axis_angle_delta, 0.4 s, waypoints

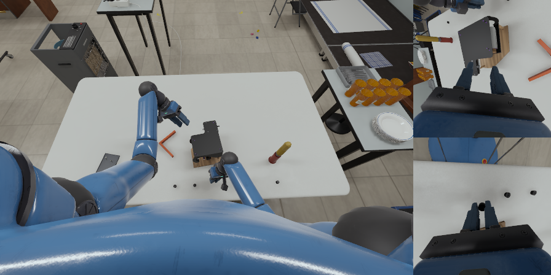R 312 -12 74, -18 25 -95, -30 91 30, 16. L 530 161 273, -14 -57 -81, 10 80 -59, 40. Base. Camera 94 6 977, 46 4 -89, 9 -100 0

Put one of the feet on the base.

right position: 1.1 0.6 3.2; rotation: 0.46 0.48 -0.75 31.0; gripper: 0.0
left position: -4.8 -7.2 -0.6; rotation: -0.97 0.25 -0.04 27.0; gripper: 3.0
base: 0.0 0.0 0.0
